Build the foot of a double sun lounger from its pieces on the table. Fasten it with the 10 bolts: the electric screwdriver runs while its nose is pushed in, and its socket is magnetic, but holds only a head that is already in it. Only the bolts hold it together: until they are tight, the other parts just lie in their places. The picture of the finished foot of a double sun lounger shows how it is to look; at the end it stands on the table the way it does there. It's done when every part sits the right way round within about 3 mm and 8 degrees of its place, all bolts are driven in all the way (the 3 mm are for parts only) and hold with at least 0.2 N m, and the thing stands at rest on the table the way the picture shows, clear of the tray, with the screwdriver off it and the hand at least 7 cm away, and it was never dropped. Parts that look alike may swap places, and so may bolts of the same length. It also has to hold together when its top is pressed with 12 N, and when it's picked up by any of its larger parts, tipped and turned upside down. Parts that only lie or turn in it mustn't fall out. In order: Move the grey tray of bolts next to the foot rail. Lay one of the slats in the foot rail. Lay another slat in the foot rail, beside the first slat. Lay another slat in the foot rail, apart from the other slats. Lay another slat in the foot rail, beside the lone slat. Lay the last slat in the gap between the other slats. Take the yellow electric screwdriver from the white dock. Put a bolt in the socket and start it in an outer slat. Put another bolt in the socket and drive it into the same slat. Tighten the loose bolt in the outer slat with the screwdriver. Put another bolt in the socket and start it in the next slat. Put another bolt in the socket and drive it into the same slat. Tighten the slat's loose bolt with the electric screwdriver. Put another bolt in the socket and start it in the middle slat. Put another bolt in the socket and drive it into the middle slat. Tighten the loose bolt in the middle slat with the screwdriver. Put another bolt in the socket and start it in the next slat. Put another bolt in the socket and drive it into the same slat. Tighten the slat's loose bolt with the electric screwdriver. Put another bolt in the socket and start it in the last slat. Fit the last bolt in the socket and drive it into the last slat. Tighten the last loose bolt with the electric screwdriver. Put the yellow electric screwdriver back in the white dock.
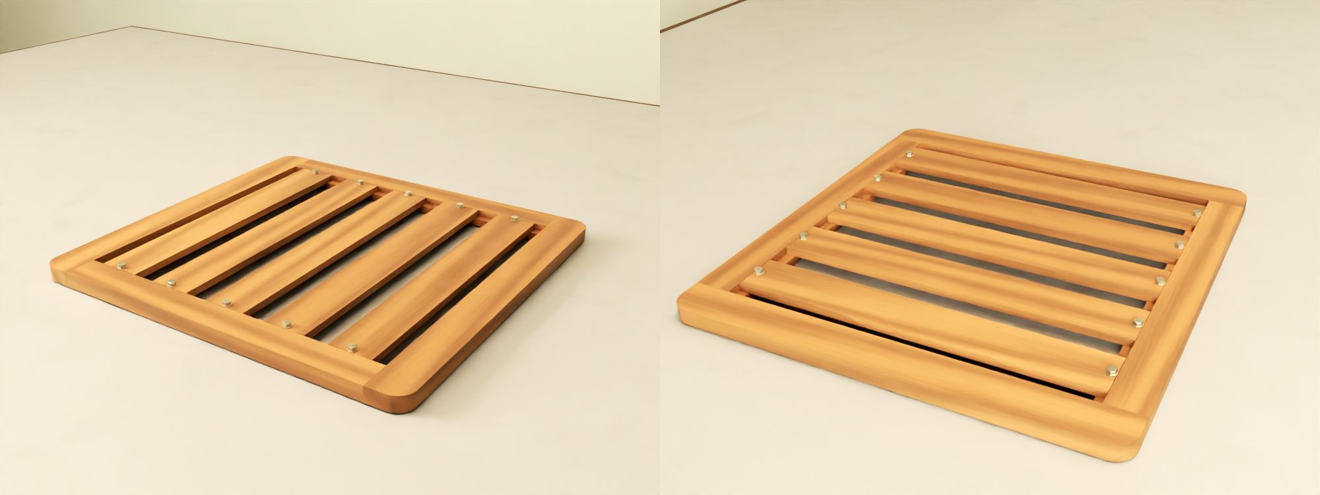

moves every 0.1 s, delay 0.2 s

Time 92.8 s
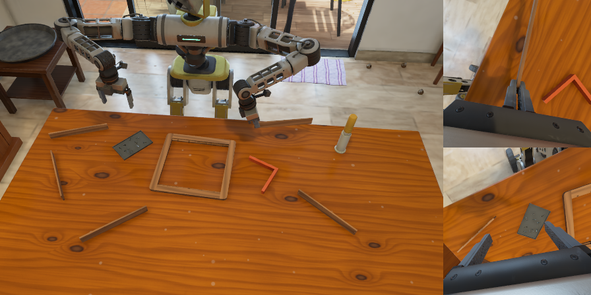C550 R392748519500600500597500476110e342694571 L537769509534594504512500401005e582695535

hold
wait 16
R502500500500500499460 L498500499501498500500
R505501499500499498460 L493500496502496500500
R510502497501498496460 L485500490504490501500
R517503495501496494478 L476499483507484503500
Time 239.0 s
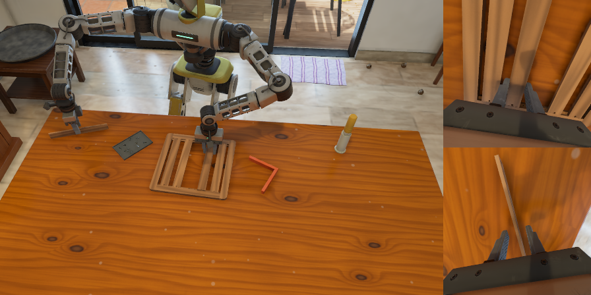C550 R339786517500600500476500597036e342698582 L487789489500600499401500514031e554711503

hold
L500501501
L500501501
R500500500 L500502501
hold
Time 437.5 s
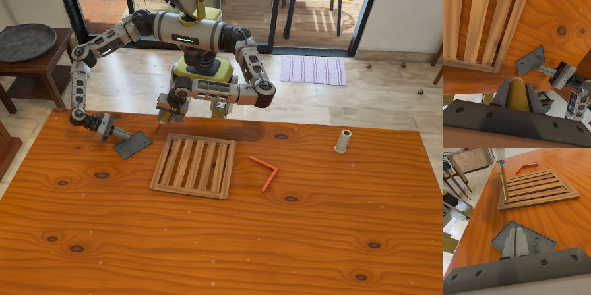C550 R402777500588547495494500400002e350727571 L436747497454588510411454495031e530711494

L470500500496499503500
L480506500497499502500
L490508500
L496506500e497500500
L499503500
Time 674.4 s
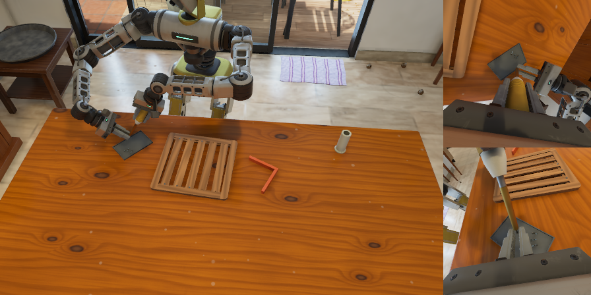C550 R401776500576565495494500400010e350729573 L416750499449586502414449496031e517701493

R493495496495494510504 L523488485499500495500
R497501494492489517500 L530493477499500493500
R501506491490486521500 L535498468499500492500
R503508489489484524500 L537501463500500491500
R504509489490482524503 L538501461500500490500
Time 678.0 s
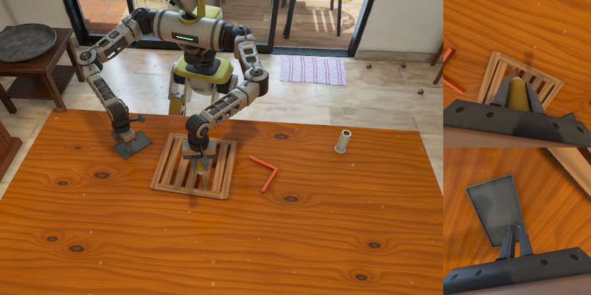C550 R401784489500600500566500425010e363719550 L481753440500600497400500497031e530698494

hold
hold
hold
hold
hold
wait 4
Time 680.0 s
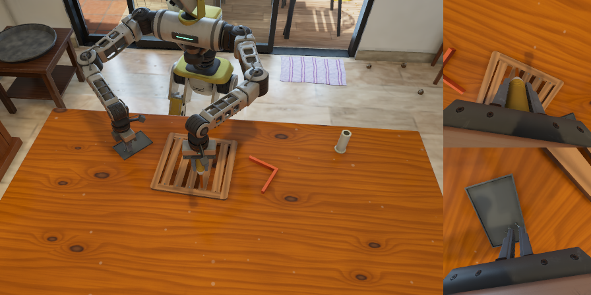C550 R401784489500600500566500425010e363719550 L481753440500600497400500497031e530698494

L500502502
L500504502
L500505503
L499505504
L499504502
L499503501
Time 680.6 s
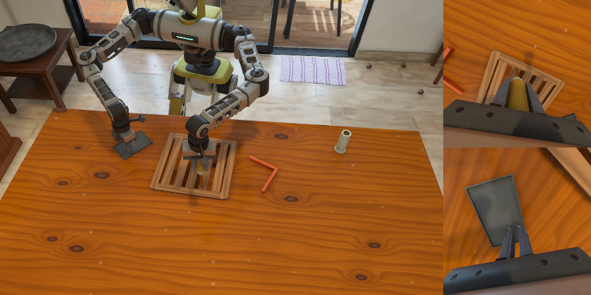C550 R401784489500600500566500425010e363719550 L481755441500600497400500497031e531699495

L500503500
L500502500
L500501500
hold
hold
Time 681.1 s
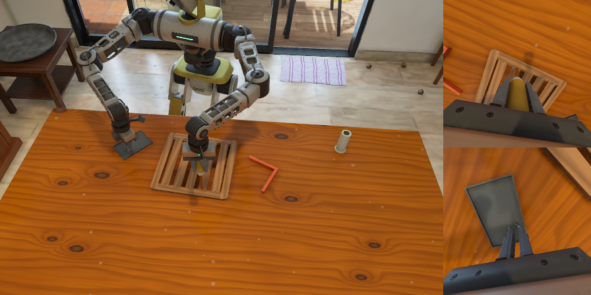C550 R401784489500600500566500425010e363719550 L480757442500600497400500496031e531699494

L500500500
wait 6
L500502500
L500504500
L501505501
L501505501
hold
L500505501
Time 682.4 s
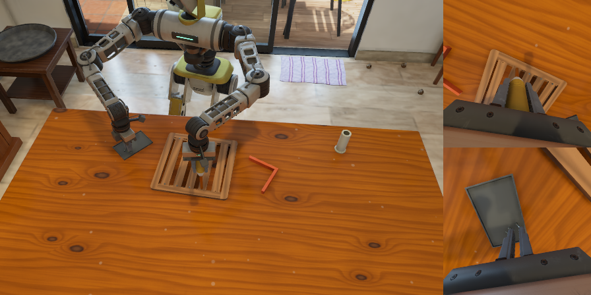C550 R401784489500600500566500425010e363719550 L481758442500600496400500496031e532700495

hold
hold
hold
hold
L500501500
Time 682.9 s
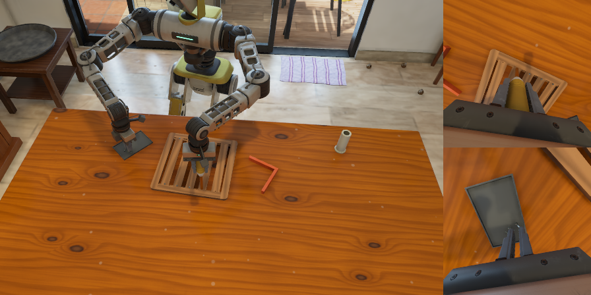C550 R401784489500600500566500425010e363719550 L481758442500600496400500496031e532700495

L500499500
L500498500
L501498499
L500498500
L497499502
L497499501
L500499498501501500500
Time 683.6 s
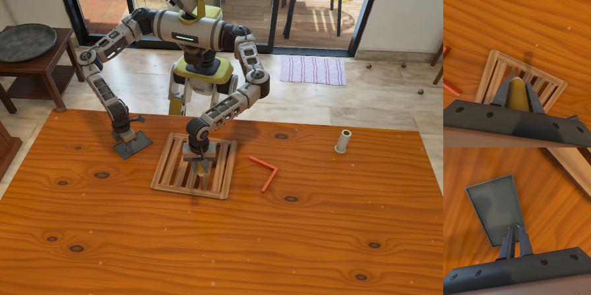C550 R401784489500600500566500425010e363719550 L481758442500600497400500497031e532700494

L502500498
L501500502
L499500503
L497500500
hold
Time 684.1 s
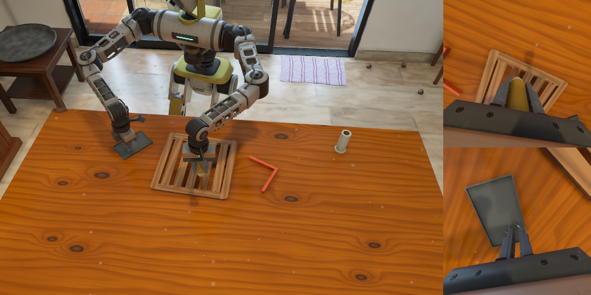C550 R401784489500600500566500425010e363719550 L480758442500600497400500497031e531700494

L500501501
hold
hold
hold
hold
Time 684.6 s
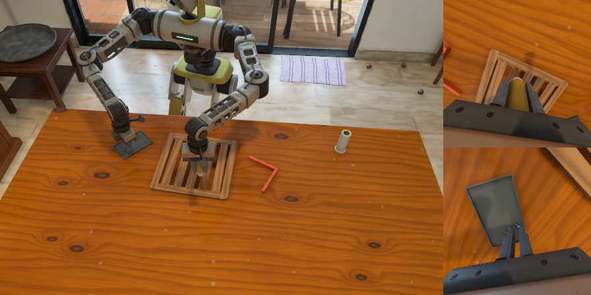C550 R401784489500600500566500425010e363719550 L480758442500600497400500497031e531700494

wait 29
R500500500500500500490
R501501500 L500502500
R503503500 L500504501
R506505500 L500505501e501499500
R507506500 L500505501
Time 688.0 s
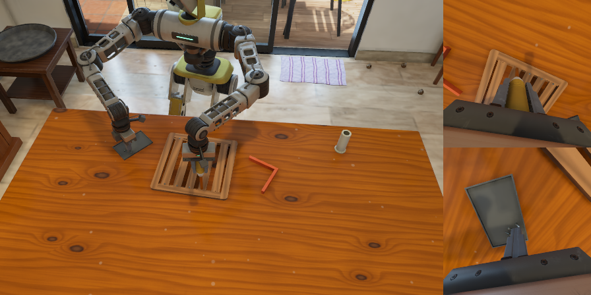C550 R401785489500600500566500425000e363719550 L480759442500600497400500497031e531700494

R506506500 L501505501
R503507501
R501505500
R500505500
R499504500 L500504501501500500500
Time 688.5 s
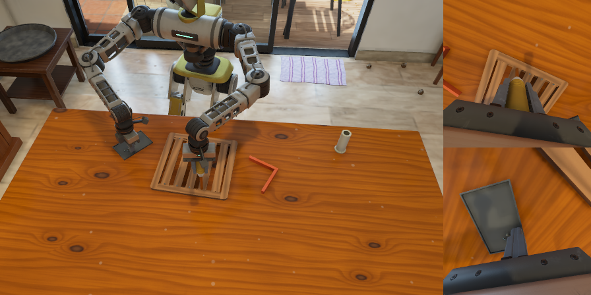C550 R404788490500600500566500425000e365720549 L480759442500600496400500497031e532700494

R497502502
R496501504 L501504501
R496501505 L501504500
R496501505
R496501505
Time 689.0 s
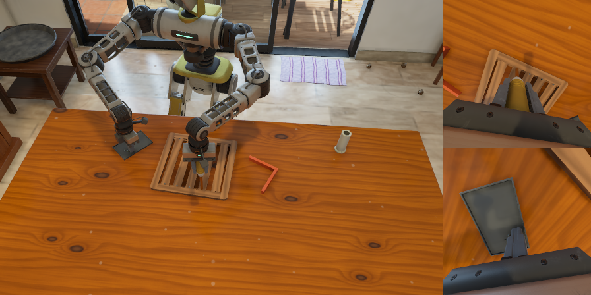C550 R403789491500600500566500425000e364720550 L481759442500600496400500497031e532700494

R496501505
R496501505
R496500505 L500503500
R495500505 L500500500
R497499504 L500499500
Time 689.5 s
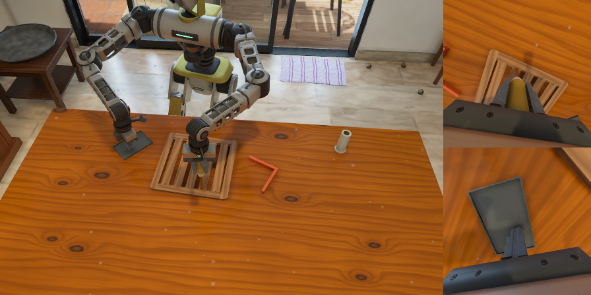C550 R401789494500600500566500425000e362720552 L481759442500600497400500497031e532700494

R498496503
R500493500
R502490497500500500514
R503490496500500500509
R503492496
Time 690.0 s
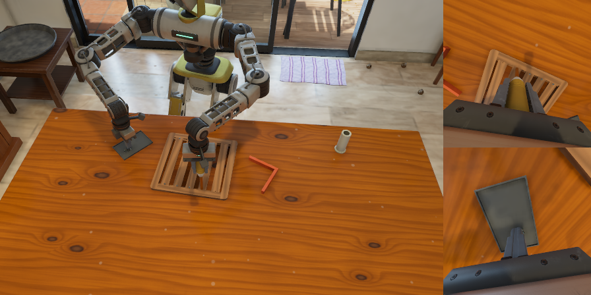C550 R400787495500600500566500425000e360719554 L480759442500600497400500497031e531699494

R502495498
R501497499
hold
hold
hold
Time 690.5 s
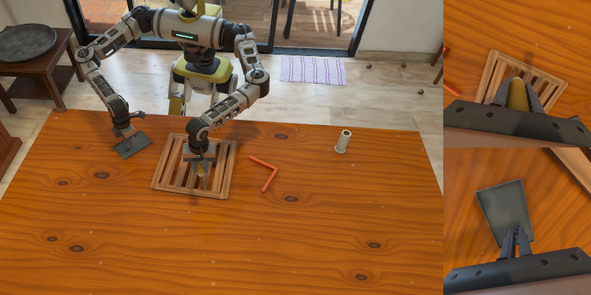C550 R401784494500600500566500425008e361717553 L481759442500600497400500497031e531699494

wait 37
R500496499 L503501500501500504500
R500491499 L508501499501500508500
R500485500500502500500 L514502499501500514500
R499482500500506500500 L517503499502500517500
R499485499500513500500 L518504499502500519500
R498491499500520500500 L517505499502500518500
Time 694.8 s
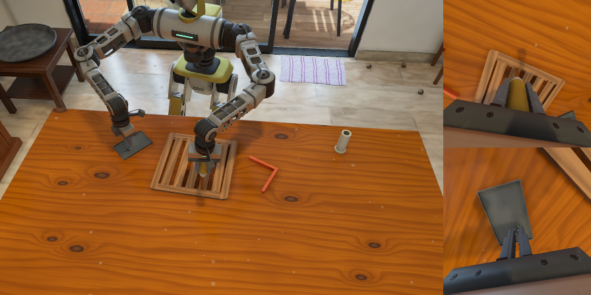C550 R401780494500600500565500424008e360716553 L484759441489599498401488497031e538701496

R498497500500526500500 L517506499501500517500
R498501500500530500505 L515505499501500515500
R499504500500532500500 L509501500501500509500
R499504500500532500497 L503495500
R498503500500532500500 L497487503
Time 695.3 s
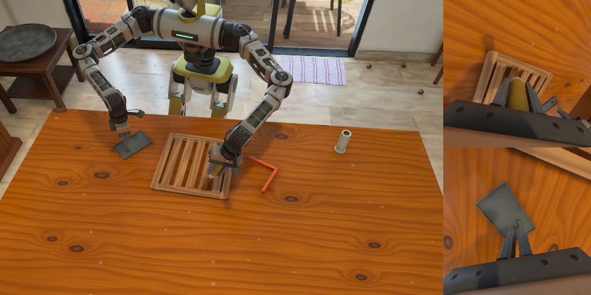C550 R400776493500600500532500405013e359715553 L493761441457590500410457496031e554708503

R498503500500533500500 L494482505
R499503500500532500500 L488481511500500501500
R499503500500532500500 L481482518
R498503500500532500500 L473482525500500502500
R498503500500532500500 L467483530
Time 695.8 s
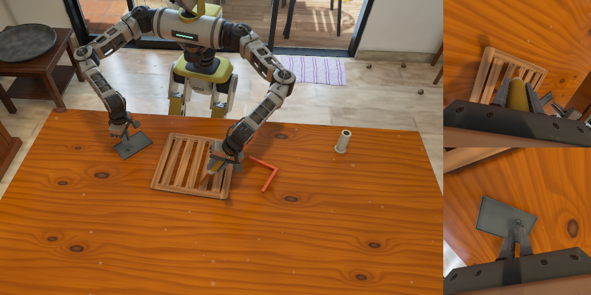C550 R399778493500600500473500404010e360717554 L491756443454589500411454496031e556706503

R498503500500532500500 L466484532501501502500
R498503500500532500500 L467485532501501502500e499493499
R498503500500532500500 L470486530501500502500
R498503500500533500500 L472488527500500502500
R498502500500532500500 L479490519
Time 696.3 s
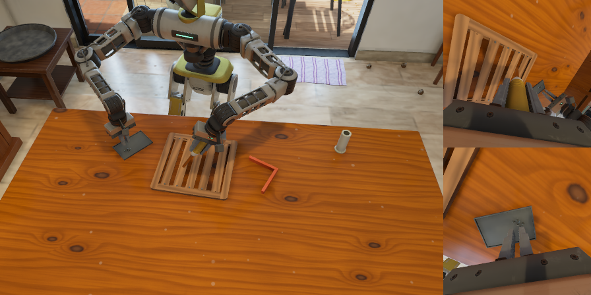C550 R398779493500600500424500435010e360719554 L474747458452588501412452497031e557703504

R498502500500532500500 L487493511
R498503500500532500500 L495496504
R498503500500532500500 L499499501
R498503500500532500500
R498503500500531500500
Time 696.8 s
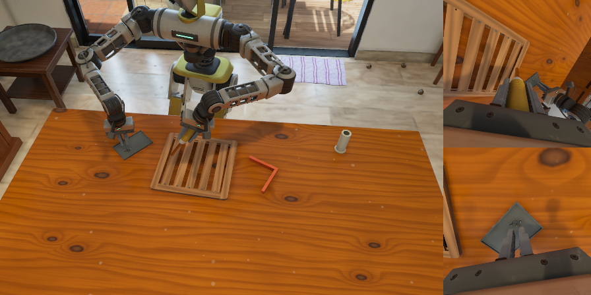C550 R397781493500600500401500489010e360721555 L465743467450587501413450496031e555702503

R499505500500526500500
R500506499500521500500
R500506500500513500500 L500499500
R500505500500506500500
R500503500
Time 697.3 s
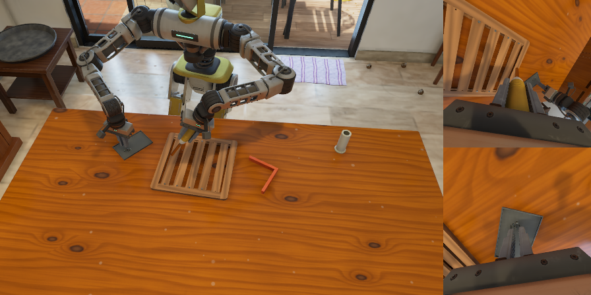C550 R396783493501600500408501540010e360724556 L465743467450587501413450497031e555702503

hold
hold
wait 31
R500500500500501500511
R499500500500504500500
R499500500500508500500
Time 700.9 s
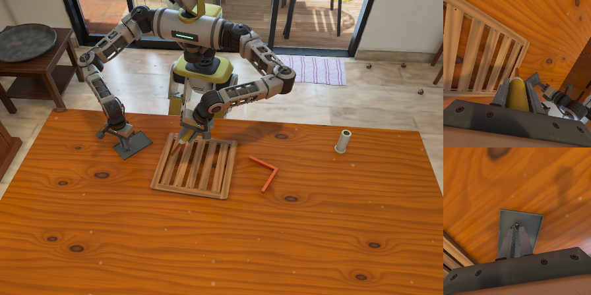C550 R396784493501600500410501544010e361725556 L465743467450587501413450497031e555702503

R498501500500515500500
R497501500500522501500
R497501500500527501500
R498501500500529500500
R497502500500530500500
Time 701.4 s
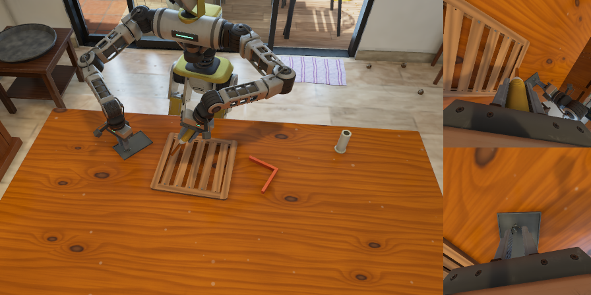C550 R395785493500600500422500562021e361725556 L465743467450587501413450497031e555702503

R497501500500530500500
R497501500500529500500
R497501499500526500500
R498501499500519500500
R499500500500511500500
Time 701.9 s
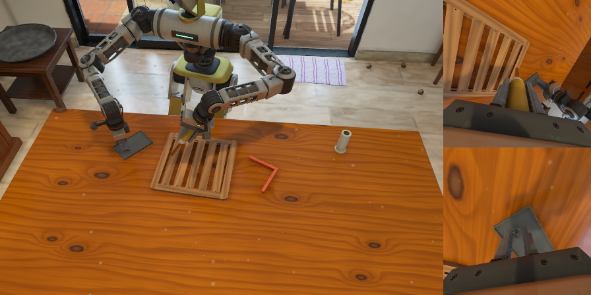C550 R394785493500600500465500594021e361727557 L465743467450587501413450497031e555702503

R499499500500505500500
hold
R500500500
hold
hold
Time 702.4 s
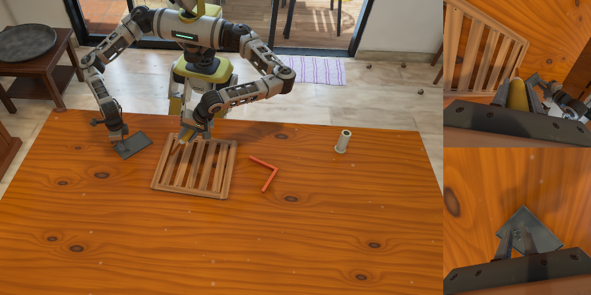C550 R393785492500600500485500599021e361728557 L465743467450587501413450497031e555702503

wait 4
R500502500
R500504500
R500506500
R501507500
R501508501
R501508501
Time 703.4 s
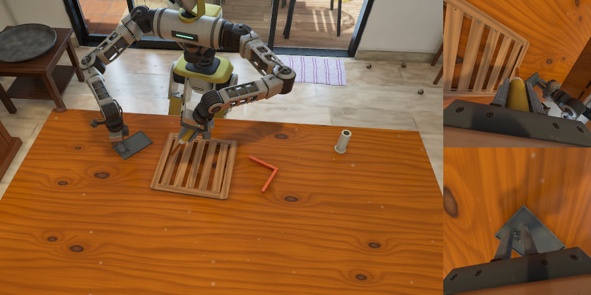C550 R393787492500600500485500599021e361729557 L465743467450587501413450497031e555702503

R500507500
R500505500
hold
R501500500500500500479
hold
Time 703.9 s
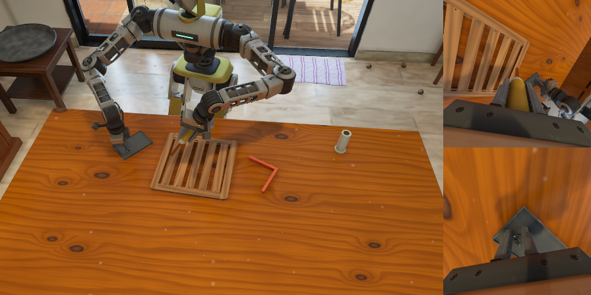C550 R394791492500600500485500599021e362730557 L465743467450587501413450497031e555702503

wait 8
R499499500
R499497501
R499495501
R499495503
R498497506
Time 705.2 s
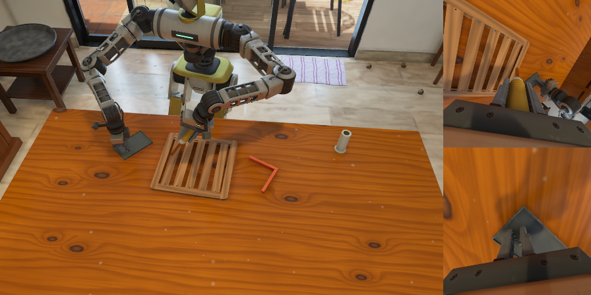C550 R394790493500600500485500599014e362730557 L465743467450587501413450497031e555702503

R498499508
R499501507
R499503504
R499504503
R499504502
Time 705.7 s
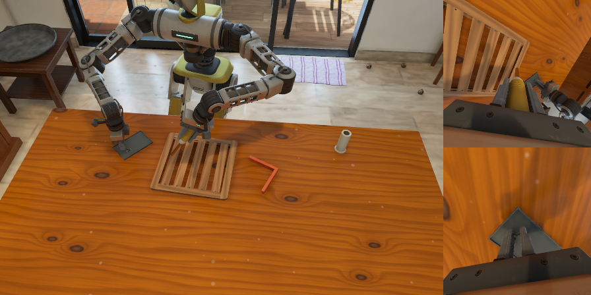C550 R393789496500600500485500599014e360730560 L465743467450587501413450497031e555702503

R500503501500500500514
R500502500500500500507
hold
hold
hold
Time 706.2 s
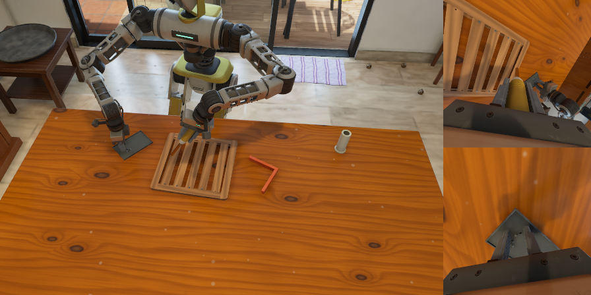C550 R393791496500600500485500599021e360730560 L465743467450587501413450497031e555702503

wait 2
R500498500
R500496500
R500492500
R500488500
R500487499
R500490499
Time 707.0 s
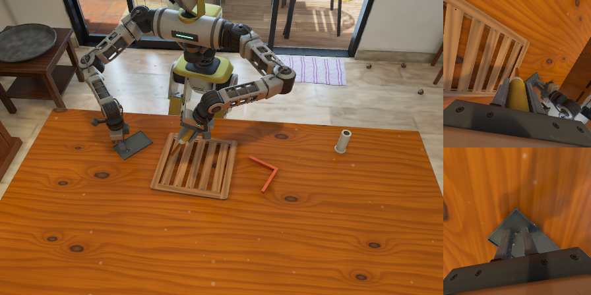C550 R393787496500600500485500599021e359729560 L465743467450587501413450497031e555702503

R500494500
hold
hold
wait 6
R500499500
R500495500e498495500
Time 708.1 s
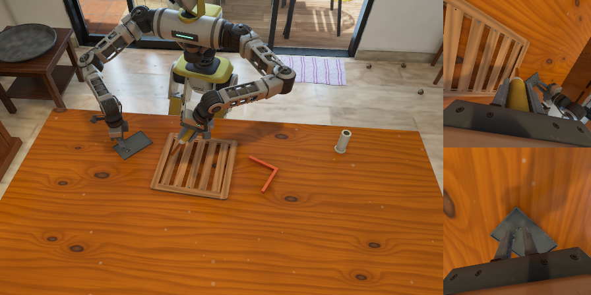C550 R393785496500600500485500599021e359728560 L465743467450587501413450497031e555702503

R500491500
R500485500500498500500
R500482501500494500500
R500485501500487500500
R501492501500480500500
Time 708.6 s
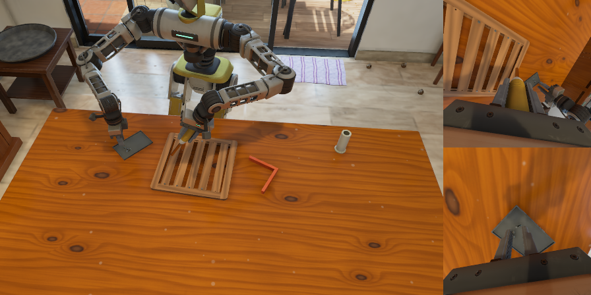C550 R393779496500600500481500598021e358725559 L465743467450587501413450497031e555702503

R501499502500474500500
R501503502500470500488
R500504502500468500500
R501504502500467500500
R501504502500467500500
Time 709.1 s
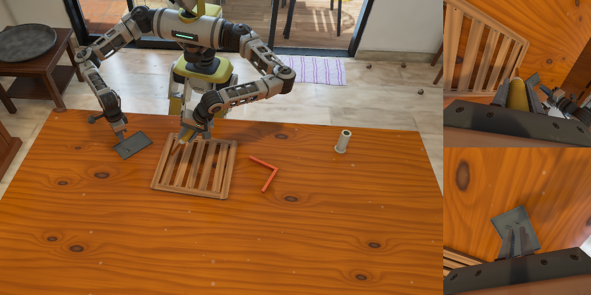C550 R393778497500600500443500582008e357723559 L465743467450587501413450497031e555702503

R502504501500467500500
R501505501500468500500
R501504501500469500500
R501504502500468500500
R501505502500469500500
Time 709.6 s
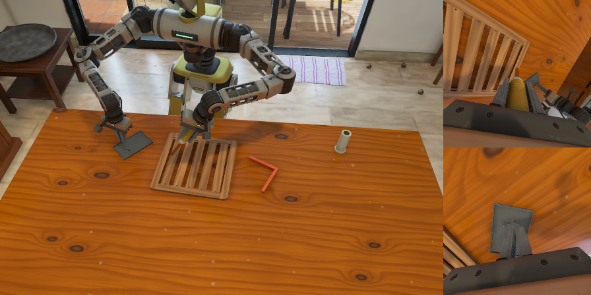C550 R394780498500600500406500535008e357723559 L465743467450587501413450497031e555702503

R501506501500473500500
R500507501500479500500
R500507501500487499500
R500506501500494499500
hold
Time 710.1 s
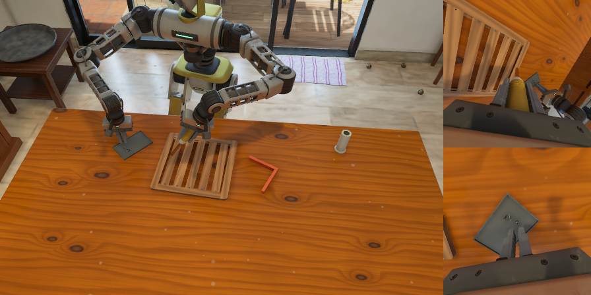C550 R394783498500600500401500486008e357723560 L465743467450587501413450497031e555702503

hold
hold
R500500500
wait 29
R500502500500499500500
R499505500500498501500
R498508500500497501500
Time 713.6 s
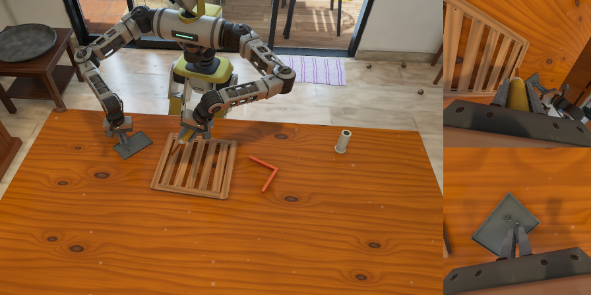C550 R394785498501600500401501485008e357723560 L465743467450587501413450497031e555702503

R498509501500497500500
R498509501
R498508501499499500500
R499506500
R500505500500499500500
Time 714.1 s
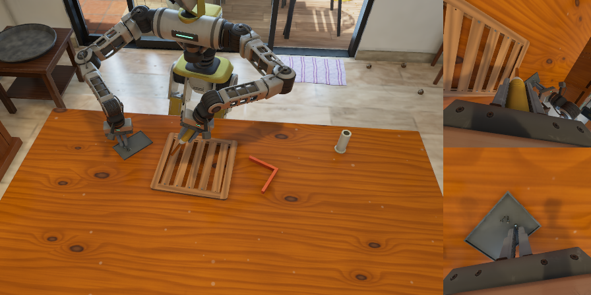C550 R393789499500600500402500481008e357724560 L465743467450587501413450497031e555702503

R500504500
R501503500
hold
hold
R500502500500500500492
hold
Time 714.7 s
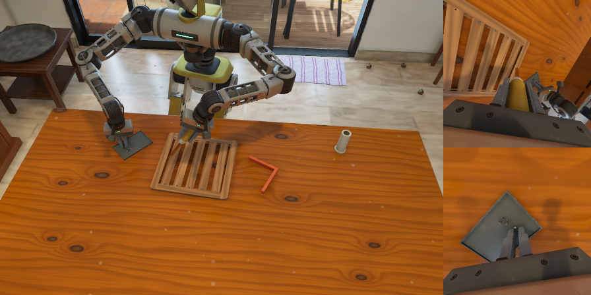C550 R393791499500600500402500480008e357725560 L465743467450587501413450497031e555702503

R500502500
hold
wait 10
R500499500
R500496500
R500489499500499499500
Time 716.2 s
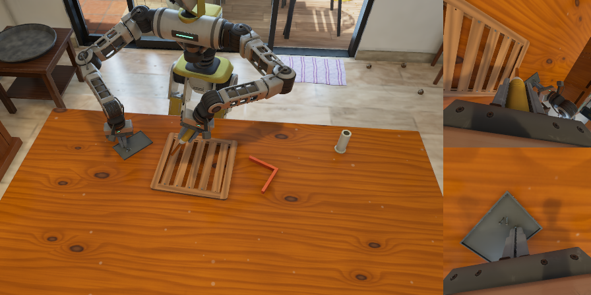C550 R393790499500600500402500480002e357725560 L465743467450587501413450497031e555702503

R501483500500497497500
R502484501499492494500
R503488501498487489500
R505492501497481484500 L497499503
R506495501495477481500 L492499506
